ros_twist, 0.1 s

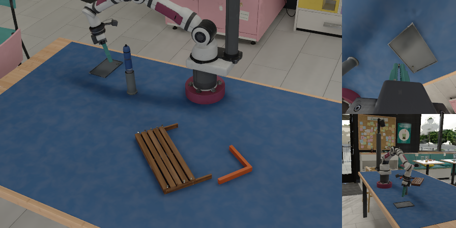R 13 -476 68, -5 22 -97, -73 -68 -12, 6. Camera 1446 665 1130, -68 -40 -61, -46 88 -6

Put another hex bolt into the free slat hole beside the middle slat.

twist: {linear: {x: 0.154, y: 0.102, z: 0.133}, angular: {x: 0.00, y: 0.00, z: 0.00}}
gripper: {position: 0.000}
